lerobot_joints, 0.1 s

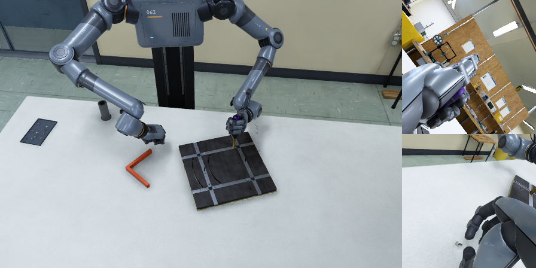R joints 55 52 -74 99 108 -63 -59, 440 -91 30, -20 -10 -98, -31 95 -3, 2, tips 18 33 107, 25 60 109, 6 44 74, -13 41 67. L joints -6 56 -38 108 41 40 89, 500 185 183, 25 -94 23, -94 -30 -18, 0, tips 70 -93 79, 25 -47 84, 6 -38 74, -13 -39 73. Torso joints 653. Base. Camera 1411 43 1087, -69 5 -73, 7 100 0
{"right_j1.pos": 55.5, "right_j2.pos": 52.1, "right_j3.pos": -74.3, "right_j4.pos": 99.1, "right_j5.pos": 108.4, "right_j6.pos": -63.3, "right_j7.pos": -58.8, "right_grip.pos": 3, "right_thumb_x.pos": 17.6, "right_thumb_y.pos": 32.9, "right_thumb_z.pos": 107.3, "right_index_x.pos": 25.1, "right_index_y.pos": 59.9, "right_index_z.pos": 109.3, "right_middle_x.pos": 5.6, "right_middle_y.pos": 43.6, "right_middle_z.pos": 74.4, "right_ring_x.pos": -13.1, "right_ring_y.pos": 40.6, "right_ring_z.pos": 66.7, "left_j1.pos": -6.0, "left_j2.pos": 56.1, "left_j3.pos": -38.0, "left_j4.pos": 107.7, "left_j5.pos": 40.7, "left_j6.pos": 40.3, "left_j7.pos": 88.8, "left_grip.pos": 0, "left_thumb_x.pos": 70.0, "left_thumb_y.pos": -93.4, "left_thumb_z.pos": 79.1, "left_index_x.pos": 24.6, "left_index_y.pos": -47.2, "left_index_z.pos": 84.0, "left_middle_x.pos": 5.6, "left_middle_y.pos": -37.6, "left_middle_z.pos": 74.0, "left_ring_x.pos": -12.8, "left_ring_y.pos": -38.9, "left_ring_z.pos": 73.3, "t1.pos": 653.5, "forward.pos": 0.0, "left.pos": 0.0, "turn_left.pos": 0.0}

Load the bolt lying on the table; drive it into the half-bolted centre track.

{"right_j1.pos": 54.1, "right_j2.pos": 52.6, "right_j3.pos": -74.6, "right_j4.pos": 99.7, "right_j5.pos": 107.8, "right_j6.pos": -62.3, "right_j7.pos": -59.0, "right_grip.pos": 3, "right_thumb_x.pos": 17.7, "right_thumb_y.pos": 32.4, "right_thumb_z.pos": 108.0, "right_index_x.pos": 25.4, "right_index_y.pos": 60.0, "right_index_z.pos": 109.3, "right_middle_x.pos": 5.6, "right_middle_y.pos": 43.7, "right_middle_z.pos": 74.1, "right_ring_x.pos": -13.2, "right_ring_y.pos": 40.6, "right_ring_z.pos": 66.0, "left_j1.pos": -6.0, "left_j2.pos": 55.8, "left_j3.pos": -38.4, "left_j4.pos": 107.0, "left_j5.pos": 41.0, "left_j6.pos": 40.5, "left_j7.pos": 89.2, "left_grip.pos": 0, "left_thumb_x.pos": 67.2, "left_thumb_y.pos": -95.3, "left_thumb_z.pos": 79.3, "left_index_x.pos": 24.7, "left_index_y.pos": -46.1, "left_index_z.pos": 81.3, "left_middle_x.pos": 5.6, "left_middle_y.pos": -38.7, "left_middle_z.pos": 69.5, "left_ring_x.pos": -12.9, "left_ring_y.pos": -39.2, "left_ring_z.pos": 69.7, "t1.pos": 653.1, "forward.pos": 0.0, "left.pos": 0.0, "turn_left.pos": 0.0}
